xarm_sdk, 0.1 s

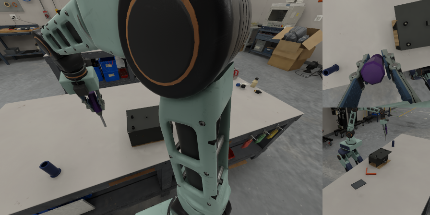R 476 244 352, 27 0 -96, 0 -100 0, 28. Base. Camera 1 108 691, 72 -25 -65, -32 -95 0
arm.set_servo_cartesian([475.7, 244.0, 352.0, 179.9, -15.7, 0.0])
arm.set_gripper_position(171)
base.move(0.0, 0.0, 0.0)

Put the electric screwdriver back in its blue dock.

arm.set_servo_cartesian([470.8, 296.0, 337.5, 180.3, -15.8, 0.0])
arm.set_gripper_position(2)
